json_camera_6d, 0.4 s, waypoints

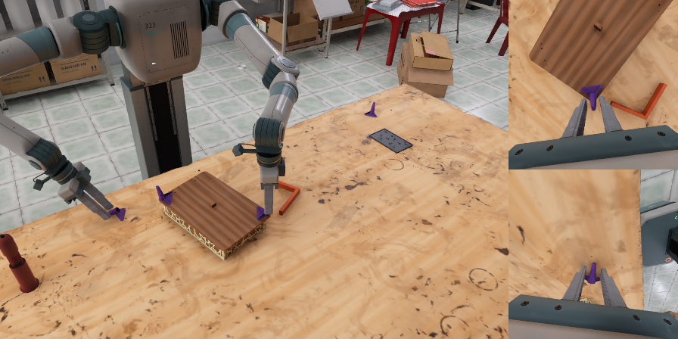R -468 131 1292, 47 66 58, -10 -62 78, 34. L 42 107 1207, 1 78 62, -1 -62 79, 30. Base. Camera 1684, 0 -79 -62
{"right": {"position": [-0.468, 0.131, 1.292], "rotation": [-0.877, 0.425, 0.224, -0.098, -0.615, 0.782], "gripper": 0.034}, "left": {"position": [0.042, 0.107, 1.207], "rotation": [-1.000, 0.020, -0.001, -0.013, -0.619, 0.785], "gripper": 0.030}, "base": [0.000, 0.000, 0.000]}

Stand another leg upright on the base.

{"right": {"position": [-0.468, 0.138, 1.297], "rotation": [-0.877, 0.425, 0.224, -0.098, -0.615, 0.783], "gripper": 0.034}, "left": {"position": [0.042, 0.107, 1.208], "rotation": [-1.000, 0.020, -0.001, -0.013, -0.618, 0.786], "gripper": 0.030}, "base": [0.000, 0.000, 0.000]}
